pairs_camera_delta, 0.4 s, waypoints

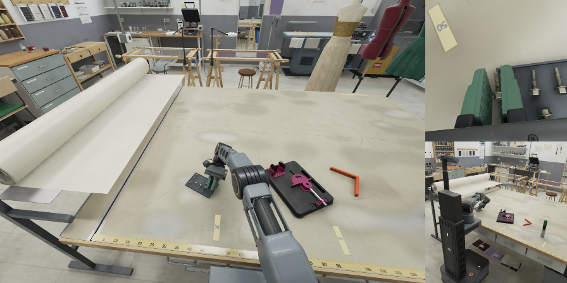R -7 220 818, -32 93 -20, -88 -21 43, 13. Base. Camera 1502, 0 -76 -64

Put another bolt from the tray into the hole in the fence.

position x=+103 y=+2 z=-27 rotation rx=+6.6 ry=+27.2 rz=-3.8 grip=-6 | base forward=+0 left=+0 turn_left=+0.0
